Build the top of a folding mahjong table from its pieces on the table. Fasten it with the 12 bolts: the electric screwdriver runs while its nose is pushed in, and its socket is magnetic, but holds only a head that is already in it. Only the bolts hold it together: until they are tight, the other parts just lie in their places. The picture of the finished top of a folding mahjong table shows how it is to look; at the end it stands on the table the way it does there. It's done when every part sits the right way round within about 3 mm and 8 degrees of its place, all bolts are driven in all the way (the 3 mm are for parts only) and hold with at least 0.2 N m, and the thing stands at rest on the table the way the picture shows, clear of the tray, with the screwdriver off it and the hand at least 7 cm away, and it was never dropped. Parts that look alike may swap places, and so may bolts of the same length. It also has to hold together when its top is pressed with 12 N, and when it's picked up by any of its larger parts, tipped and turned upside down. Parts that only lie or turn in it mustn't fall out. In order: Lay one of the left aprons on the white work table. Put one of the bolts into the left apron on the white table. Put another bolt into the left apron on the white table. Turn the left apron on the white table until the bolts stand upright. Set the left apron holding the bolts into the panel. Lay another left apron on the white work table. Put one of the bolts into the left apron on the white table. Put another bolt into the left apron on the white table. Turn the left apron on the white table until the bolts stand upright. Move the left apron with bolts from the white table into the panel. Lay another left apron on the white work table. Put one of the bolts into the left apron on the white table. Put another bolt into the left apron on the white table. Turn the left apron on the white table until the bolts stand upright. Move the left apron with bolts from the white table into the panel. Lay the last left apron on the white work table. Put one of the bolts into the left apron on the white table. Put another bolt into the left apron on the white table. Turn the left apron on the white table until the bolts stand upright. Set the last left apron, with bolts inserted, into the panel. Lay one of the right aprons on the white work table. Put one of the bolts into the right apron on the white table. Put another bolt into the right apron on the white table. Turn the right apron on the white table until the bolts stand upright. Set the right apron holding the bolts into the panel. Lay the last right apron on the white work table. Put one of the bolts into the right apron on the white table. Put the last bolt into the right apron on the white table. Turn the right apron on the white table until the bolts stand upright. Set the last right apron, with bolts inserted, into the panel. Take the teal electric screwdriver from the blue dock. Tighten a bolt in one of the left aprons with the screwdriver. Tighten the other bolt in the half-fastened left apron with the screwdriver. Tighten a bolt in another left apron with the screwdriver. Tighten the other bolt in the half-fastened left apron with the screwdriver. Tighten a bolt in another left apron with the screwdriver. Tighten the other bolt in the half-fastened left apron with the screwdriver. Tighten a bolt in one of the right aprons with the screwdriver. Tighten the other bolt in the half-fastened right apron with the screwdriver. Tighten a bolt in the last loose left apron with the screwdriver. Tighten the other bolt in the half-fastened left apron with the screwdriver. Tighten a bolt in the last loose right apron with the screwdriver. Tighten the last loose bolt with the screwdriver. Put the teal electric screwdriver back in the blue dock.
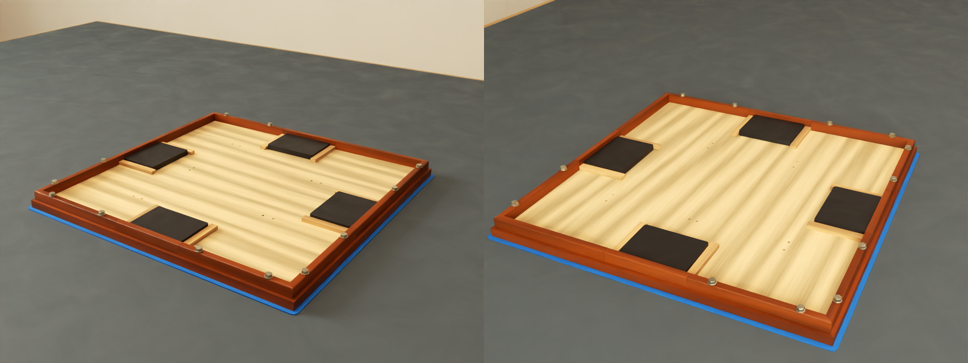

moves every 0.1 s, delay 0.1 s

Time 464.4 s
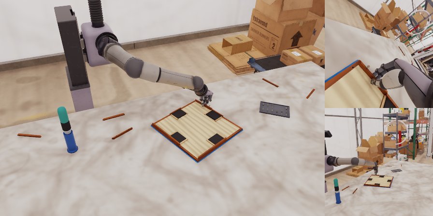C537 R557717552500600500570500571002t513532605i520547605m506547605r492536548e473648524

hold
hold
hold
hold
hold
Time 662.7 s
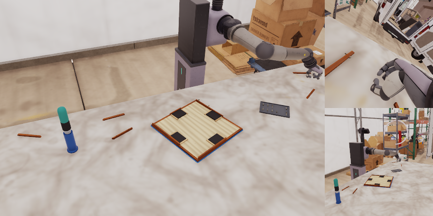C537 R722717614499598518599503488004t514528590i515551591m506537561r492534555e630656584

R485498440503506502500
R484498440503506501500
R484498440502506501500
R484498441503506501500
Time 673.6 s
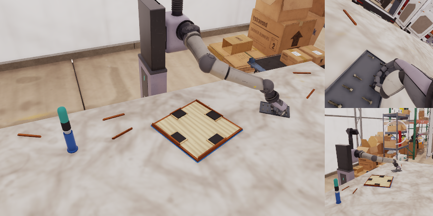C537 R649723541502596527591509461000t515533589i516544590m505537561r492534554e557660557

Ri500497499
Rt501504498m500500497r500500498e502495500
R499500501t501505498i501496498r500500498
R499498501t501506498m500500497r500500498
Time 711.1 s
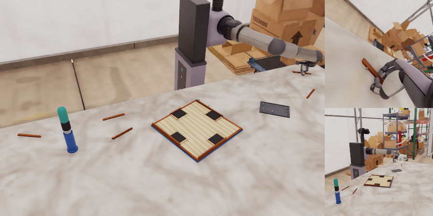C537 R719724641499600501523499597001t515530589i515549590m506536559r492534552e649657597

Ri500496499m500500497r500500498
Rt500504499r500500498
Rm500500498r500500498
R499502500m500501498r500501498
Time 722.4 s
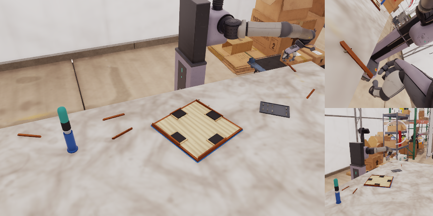C537 R706721674499600501401499489010t515523590i514556592m506537562r492534555e671652641

R501510495
R500508498
R499505500
hold
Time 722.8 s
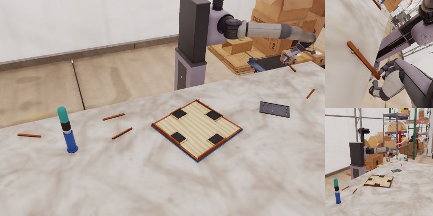C537 R707725671499600501400499490010t515523590i514556592m506537562r492534555e671655641

R499500501
Rt500503500i500496500
Rt500502500i500497499
Rt500506498i501494497m500500498r500500499
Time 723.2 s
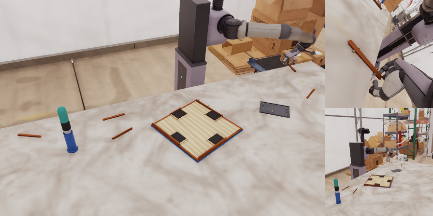C537 R707725671499600501400499490007t515525590i515553592m506537562r492534555e671655642

Rt501509497i502492496m500500497r500500497
Rt501509496i502492496
Rm500500497
Ri500495498r500500498
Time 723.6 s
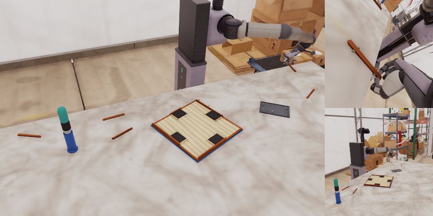C537 R707725671499600501400499490000t515531588i516549589m506537560r492534552e671655642

Rt500505498i500494498m500500497r500500498
Rt501506498i501493498r500500498
Rt501507498m500500497r500500498
Ri501492497r500500498
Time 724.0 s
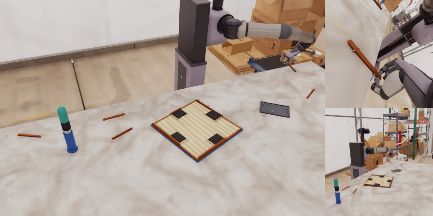C537 R707725671499600501400499490000t515531589i516548590m506537556r492534550e671655642

Rt501508497i501492496m500500498r500501498
Rm500501498
hold
Ri502492496r499501499
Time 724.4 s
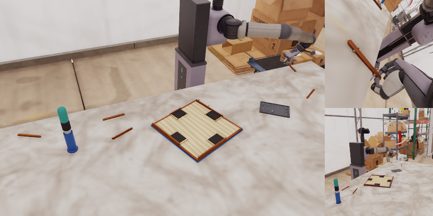C537 R707725671499600501400499490000t515531589i515548591m506537554r492535548e671655642

hold
R499498500500500499500
R499496500500500498500
R499495500500501494500
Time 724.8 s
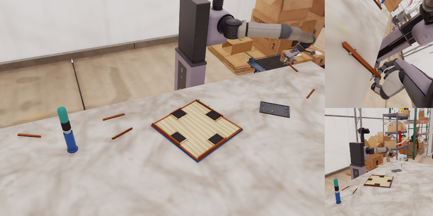C537 R707725671499600501400499490000t514531589i517548591m506538553r491536547e671655641

R499495500500501488500
R499496500501502483500
R499496500501502480500i500491495
R498497500501503479500
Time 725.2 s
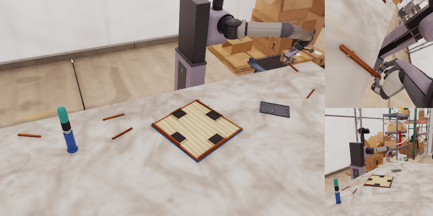C537 R707724671514599501401514492000t514531589i517548591m506538553r491536547e670650636

R498497500501503479500
R498497500501503479500i501492495
R499497500501503479500e489490476
R499498500501502479500t502508496
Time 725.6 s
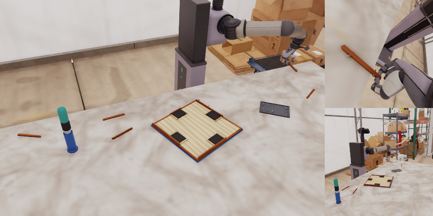C537 R708723671538592501408538496000t514531590i516548591m506538553r491536547e667644626

R499498500501502479500
R499498501501502478500
R499498501500503478500
R498499500500503479500
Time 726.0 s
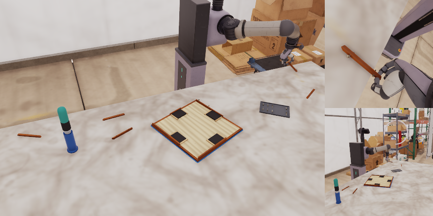C537 R709722670563577500423563499000t515531589i516548591m506538553r491536547e663640618

R498499500500503479500
R498499500499502479500e496498493
R499499500499502478500
R499499501499502478500
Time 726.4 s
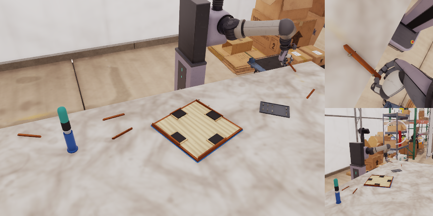C537 R709722670581559498441581501000t515531590i516548591m506538553r491536547e661639616

R499499501499503478500
R499499501498503479500
R499499501498503478500t501508497
R500500500499502478500e505511504
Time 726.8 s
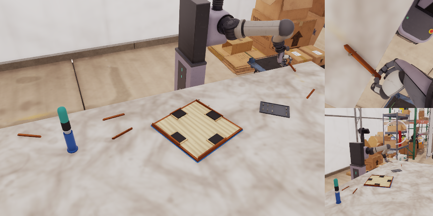C537 R710721670592539494461592501000t515531590i516548591m506538553r491536547e662639616

R500500500499502479500
R500499500499502480500
R499499501499502483500t501509496
R499499502500502487500
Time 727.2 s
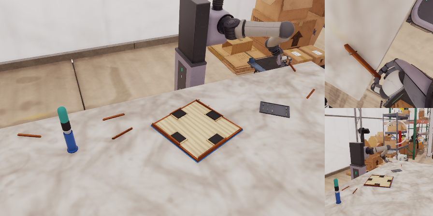C537 R710720669599513491487599501000t515530590i516547590m506538553r491536547e664644619

R500499501500501491500
R500499500500501494500
R500499500499500497500
hold
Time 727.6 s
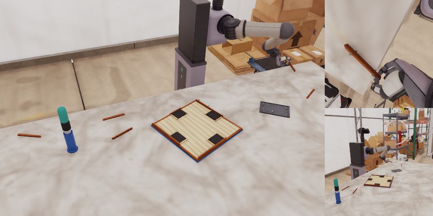C537 R710720669599504490496600501000t515531590i516548590m506538553r491536547e665645621

hold
hold
hold
hold
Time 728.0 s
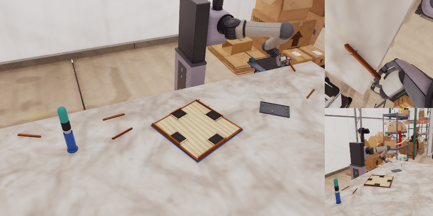C537 R710720669599504490496600501000t515531590i516548590m506538553r491536547e665645621

hold
hold
hold
hold
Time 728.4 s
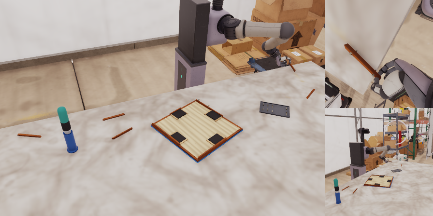C537 R710720669599504490496600501000t515531590i516548590m506538553r491536547e665645621

hold
hold
hold
hold
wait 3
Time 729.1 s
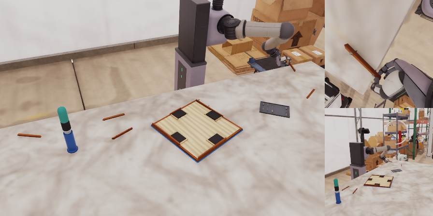C537 R710720669599504490496600501000t515531590i516548590m506538553r491536547e665645621

hold
hold
R499499501501500498500
R500499500502500497500
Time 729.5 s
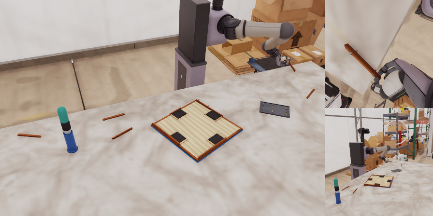C537 R710720669599504490496600501000t515531590i516548590m506538553r491536547e665645621

R500499500503500495500
R500500500503500495500
R499501501502500496500
R499502501501500497500
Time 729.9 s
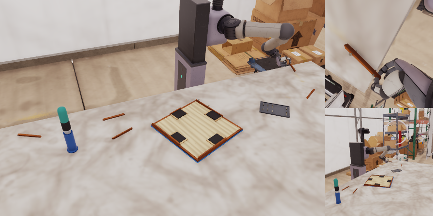C537 R711720669600500490501600504000t515531590i516548590m506538553r491536547e665647621

R499503501
R499503500e500506499
R499503500
hold
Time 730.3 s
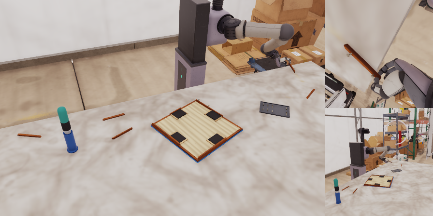C537 R710721669599498490503600505000t515531590i516548590m506538553r491536547e666648621

R499501501
hold
hold
hold
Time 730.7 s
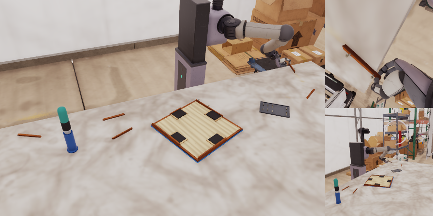C537 R710721669599498490503600505000t515531590i516547590m506538553r491536547e666648621

hold
hold
hold
Rt501508496i501493496
R500498501t501506497i501495497
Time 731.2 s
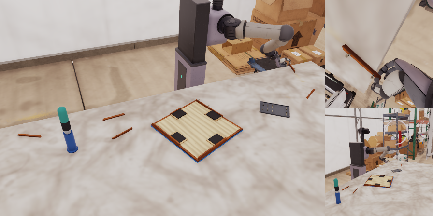C537 R710721669599498490503600505000t515531590i516547590m506538553r491536547e666648621

R500497501t501505498i501496498
Rt501504499
Rt501503499i501497499
Rt500501499i500499499
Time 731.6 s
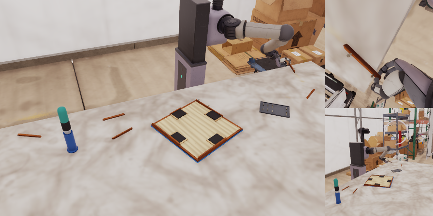C537 R711721669599498490503600505000t515530590i516548591m506538553r491536547e666648621

Rt500500499i499500500
Rt500499500i500501500
hold
Rt500499500i500501500
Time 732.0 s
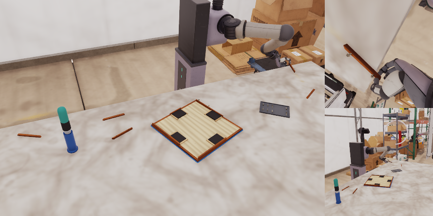C537 R710721669599498490503600505002t515529590i515549591m506538553r491536547e666648621

Rt500494501i499505500m500500501r500500501
Rt500494500i499507500m500499504r500499504
Ri499505500m500499506r501498505
Rm500499506r501498506
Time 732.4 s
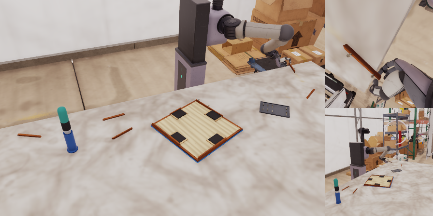C537 R711721669599498490503600505010t515524591i515555591m506537556r491535549e666648621

Rm500500505
Rr500500503
hold
hold
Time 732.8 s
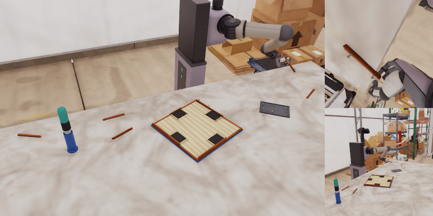C537 R710721669599498490503600505011t515523590i514556591m506537561r492534555e666648621

hold
Rm500500501
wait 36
R497499500
R495500501
R490500501
R486500502e502498505
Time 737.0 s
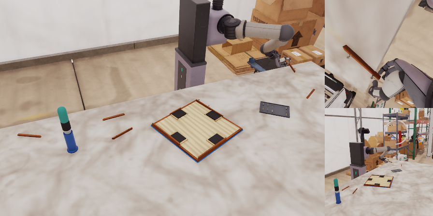C537 R709721669599498490503600505011t515523590i514556591m506537562r492534555e666648621

R483497502500501504500
R484493503500501510500
R489487502500502519500
R495481501500503527500
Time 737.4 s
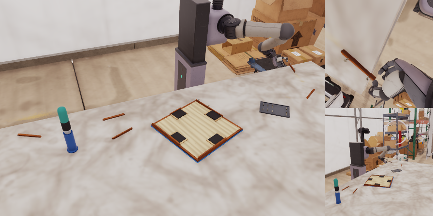C537 R704720670599505489496600505011t515523590i514556591m506537562r492534555e666646622

R500478501501503533500
R503479501503502536500e485476484
R507482501504501537500
R510485501506501537500
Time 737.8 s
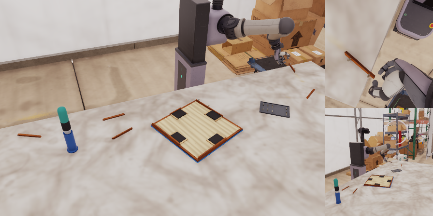C537 R704715670590542487459591506011t515523590i514556591m506537562r492534555e661637616

R512487500506500537500e500499501
R512489500507500537500
R511490499506499537500
R510491498506498537500
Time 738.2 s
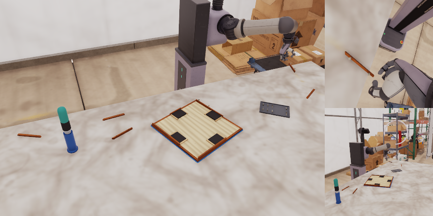C537 R707712669559580491420559511011t515523590i514556591m506537562r492534555e661636617

R507491497505495536500
R503491495504492535500
R501491494503490532500
R499493493502490527500
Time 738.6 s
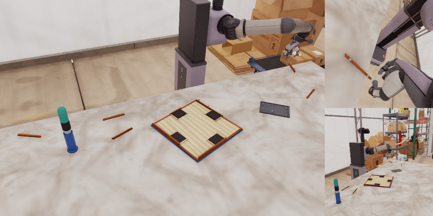C537 R708709668521598498402521506011t515523590i514556591m506537562r492534555e667640627

R499495495501492520500
R499496496501494514500
R499497498501497508500
R499499499500499504500
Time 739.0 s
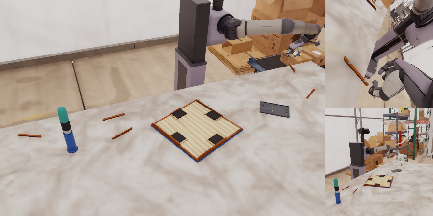C537 R707708667500600501400500498011t515523590i514556591m506537562r492534555e669644634

R499499500
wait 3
Ri500500501
Rt500498504i500504506m499500504
Rt500488512i501515513m499503520
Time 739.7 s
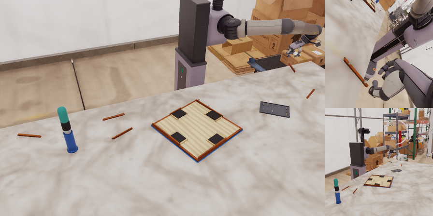C537 R707708666499600501400499497011t515523591i514556592m506537563r492534555e669645635

Rt501475513i503526512m499522536
Rt499473508i504526506m499543537
Rt498479502i505514501m499548522
Ri503507499m502530506
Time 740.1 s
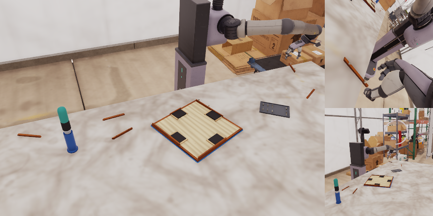C537 R707708666499600501400499497056t515500604i517582606m503556599r492534555e669645635

Rm502516499
hold
Rt499507501i500496501m500496500
R499501501t499516501i500488501m500488500
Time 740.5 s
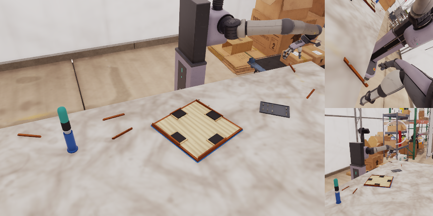C537 R707708666499600501400499498081t513490603i519588605m505589605r492534555e669645635

R498503501m500488500
R498505501t500511500i501493499m500489500
R499506500t500511500i501493499m500488500
R499507500t500514500i500491500m500488500
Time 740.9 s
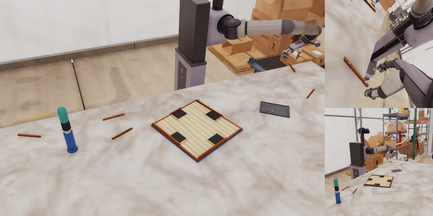C537 R707709667499600501400499498055t512507605i520575606m505574605r492534555e670645635

R499507500t500513500i500489500m500488500
R499506501t500511500i500489500m500488500
R500504501t500510500i500487500m500487500
Rt500503500i500488500m500494500
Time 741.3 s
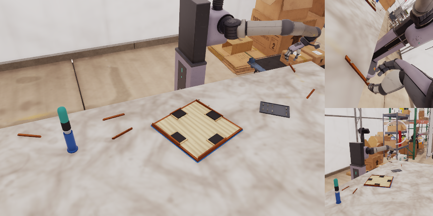C537 R707712666499600501400499498029t512520605i520564606m505561606r492534555e670646635

R499501500t500504500i500493500m500495500
Rt501503499i500498499m500497499
Rt501509497i499497498m500495498r500500499
Rt500501500i500499500m500499500r500500501
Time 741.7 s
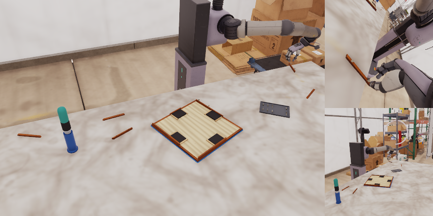C537 R707713666499600501400499498012t513527604i520553605m505552605r492534555e670647636

hold
Rm500502501r500500501
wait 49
Rt500496500i500503500m500503500
R499498500500505500500i500504500m500504500
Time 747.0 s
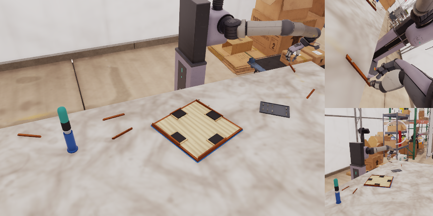C537 R707713666499600501400499498012t512527605i520552606m505552605r492534556e670647636

R499498498500511500500
R499498496500522500500e496503483
R499498493500531500500
R499497492500539500500
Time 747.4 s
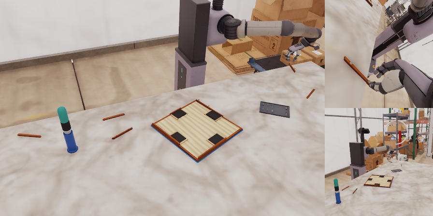C537 R707712666499600500400499509020t512523605i520556606m505556606r492534556e669647633

R499497491500543500500
R499497491500544500500
R499497491500544500500
R499497491500544500500
